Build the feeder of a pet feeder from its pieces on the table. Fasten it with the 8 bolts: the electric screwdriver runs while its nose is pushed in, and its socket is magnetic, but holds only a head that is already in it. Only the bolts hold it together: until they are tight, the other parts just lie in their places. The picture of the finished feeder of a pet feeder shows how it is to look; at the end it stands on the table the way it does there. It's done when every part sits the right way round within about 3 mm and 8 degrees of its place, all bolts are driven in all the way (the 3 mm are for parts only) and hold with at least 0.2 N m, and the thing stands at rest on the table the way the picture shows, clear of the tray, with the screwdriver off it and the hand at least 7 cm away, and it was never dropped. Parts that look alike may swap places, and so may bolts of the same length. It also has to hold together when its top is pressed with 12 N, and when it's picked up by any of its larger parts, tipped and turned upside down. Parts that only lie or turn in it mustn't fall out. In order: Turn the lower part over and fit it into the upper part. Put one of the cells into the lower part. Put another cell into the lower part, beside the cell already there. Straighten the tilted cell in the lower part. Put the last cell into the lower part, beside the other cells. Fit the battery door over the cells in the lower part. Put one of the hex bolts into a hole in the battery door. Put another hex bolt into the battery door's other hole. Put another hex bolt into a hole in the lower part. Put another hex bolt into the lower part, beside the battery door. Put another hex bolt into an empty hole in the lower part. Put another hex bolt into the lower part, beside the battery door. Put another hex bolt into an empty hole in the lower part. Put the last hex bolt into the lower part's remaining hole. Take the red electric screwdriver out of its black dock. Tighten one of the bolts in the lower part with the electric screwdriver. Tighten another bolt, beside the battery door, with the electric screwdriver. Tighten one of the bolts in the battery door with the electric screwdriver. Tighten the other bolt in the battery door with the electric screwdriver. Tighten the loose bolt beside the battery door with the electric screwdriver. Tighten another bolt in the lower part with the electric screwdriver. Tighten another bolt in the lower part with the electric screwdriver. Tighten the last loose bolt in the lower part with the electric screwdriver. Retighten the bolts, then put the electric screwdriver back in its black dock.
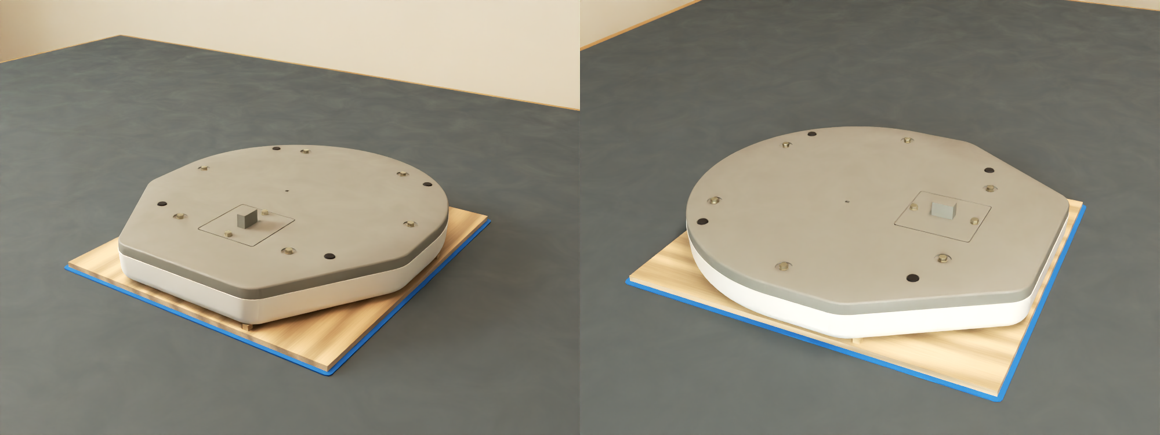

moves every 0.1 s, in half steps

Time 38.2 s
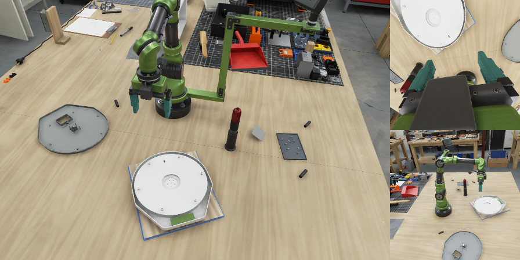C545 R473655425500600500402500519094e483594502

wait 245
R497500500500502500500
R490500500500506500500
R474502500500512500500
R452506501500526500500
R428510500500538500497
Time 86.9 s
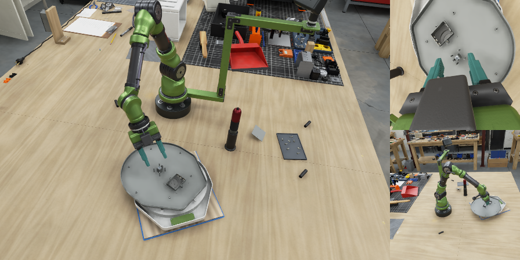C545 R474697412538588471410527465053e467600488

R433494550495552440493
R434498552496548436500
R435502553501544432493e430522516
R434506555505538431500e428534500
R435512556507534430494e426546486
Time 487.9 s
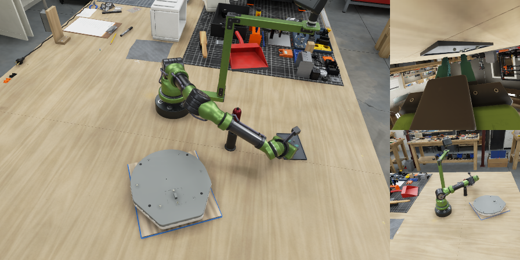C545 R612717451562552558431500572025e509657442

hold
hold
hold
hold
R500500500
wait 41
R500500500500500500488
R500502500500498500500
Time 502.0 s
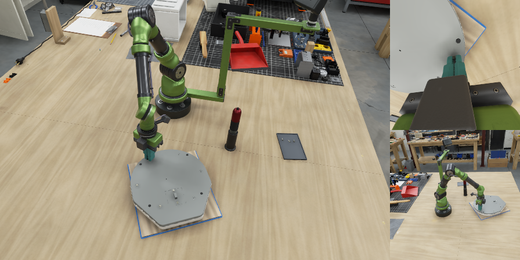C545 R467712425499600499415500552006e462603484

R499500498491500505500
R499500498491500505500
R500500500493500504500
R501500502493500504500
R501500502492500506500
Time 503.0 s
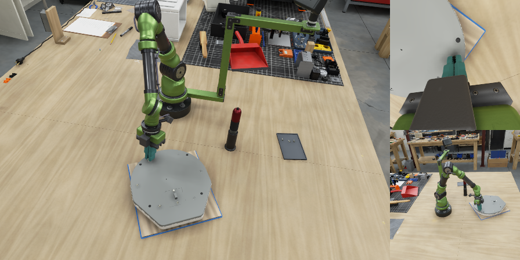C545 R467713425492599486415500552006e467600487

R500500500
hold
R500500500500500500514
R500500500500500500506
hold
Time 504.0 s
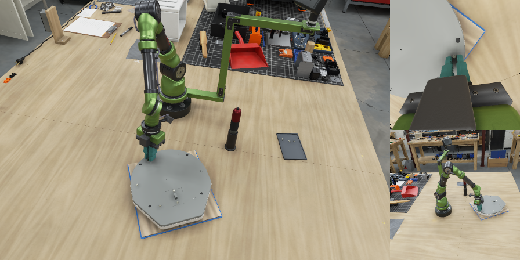C545 R467713425492599487415500552012e467600487

hold
hold
hold
hold
hold
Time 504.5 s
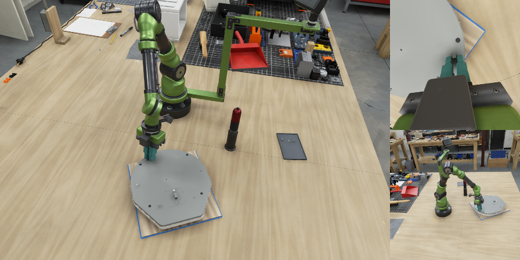C545 R467713425492599487415500552012e467600487

hold
hold
hold
hold
hold
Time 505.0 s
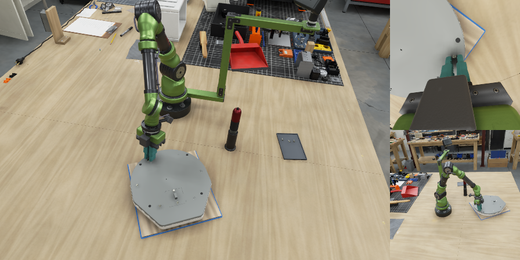C545 R467713425492599487415500552012e467600487

hold
hold
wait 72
R500498500
R500494500
R503488497500498500500
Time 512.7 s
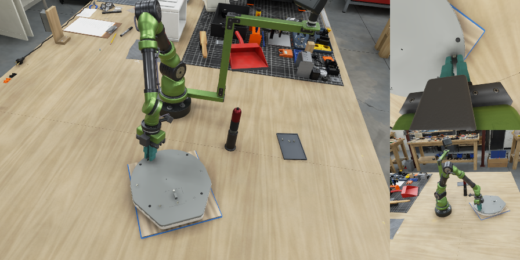C545 R467712425492599487415500552012e467600487

R511478494500490500500
R525470487500478500504
R551468477502460499500
R574472468503442500500e493508485
R592480464503430500500
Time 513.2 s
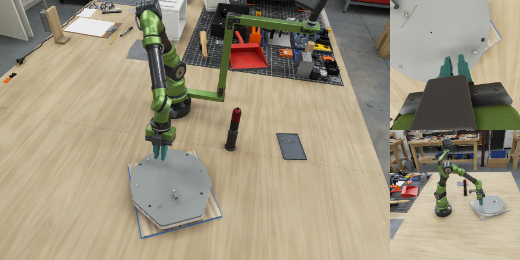C545 R480704419497599486402499519016e468600488

R600486462504426499500
R607490466504424499500
R609490475503424500500
R608492481501426502500
R608494486501428502505
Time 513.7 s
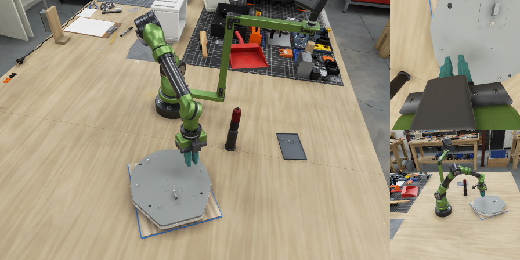C545 R509702411505599490413499450016e468606475

R607496495504428502500e520532445
R611498502504430502503
R612502507501432502500
R613504511501432502500
R611504515501432502500
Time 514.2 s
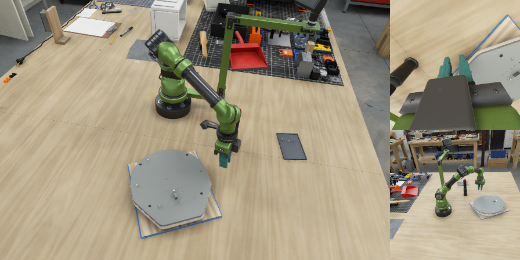C545 R539702412507600497462500408019e478615461

R610506521500434503500
R608508528500436503500e563536469
R606508535500436503503
R601506538498436501500
R600508542498438501500
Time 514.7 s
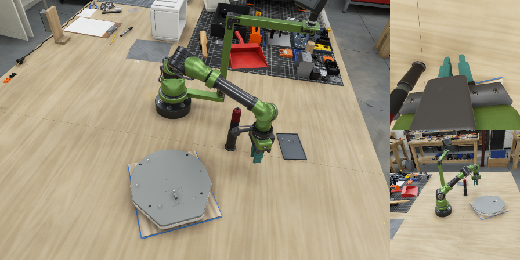C545 R568704421505600501522500402019e496624453

R596512548498440501500
R594514555498440501504
R589514559498440501500
R586514561498440501500
R583514566498442501500e569534518
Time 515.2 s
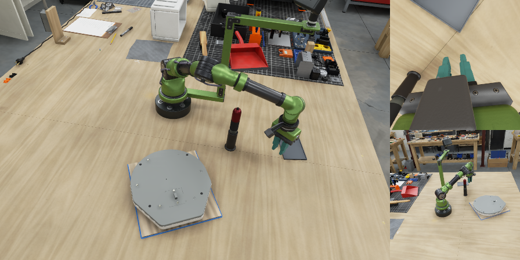C545 R593707436502600502571500430023e517632455

R581514571498444501500
R579518575498444501500
R575522573497446500503
R567526569497450500500
R555530561497458500500
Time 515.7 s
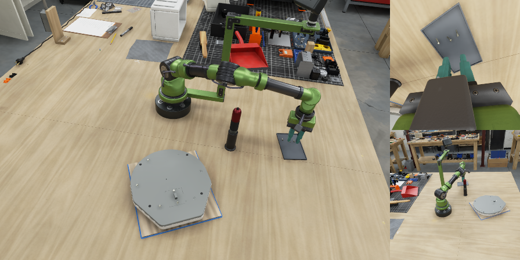C545 R613713455500600500596500472023e536641464

R536534543499472498500
R518532522499486498500
R508524506500494500500
R503514503500498500500
hold
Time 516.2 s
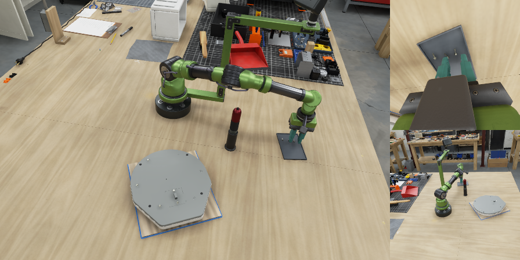C545 R617720460500600500598500483026e541646467

R500500500
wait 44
R500500500500500500486
hold
hold
hold
hold
hold
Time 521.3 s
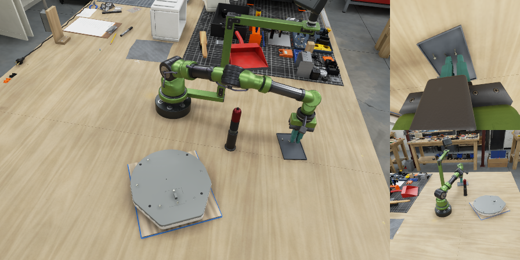C545 R617719460500600500598500482012e541646467

hold
R500502500500498500500
R503504500
R504508499500496500500
R504512499500492500500
R504514499500492500500
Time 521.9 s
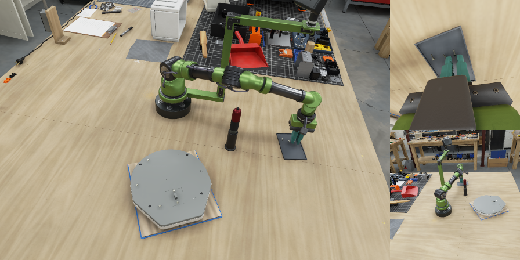C545 R618721459500600500599500486012e542647467

R504514499
R503510497
R502506499
hold
hold
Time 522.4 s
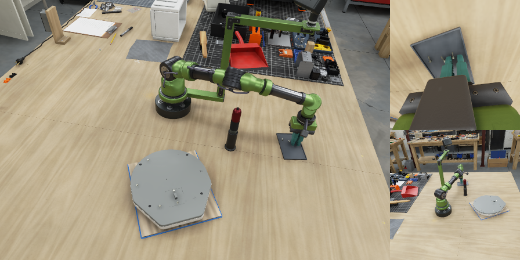C545 R618723459500600500599500488012e543649467

R500500500500500500488
hold
hold
hold
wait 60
R500494500
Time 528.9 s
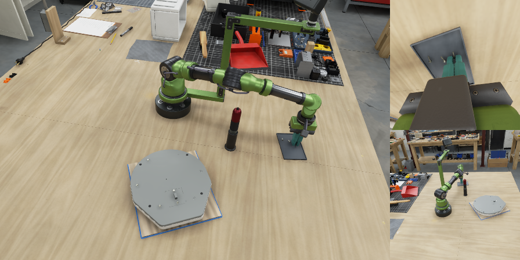C545 R618723459500600500599500488006e543649467

R499488498
R496474493
R490462482496502501500e488482495
R480456462491506502500
R469456443487510503500
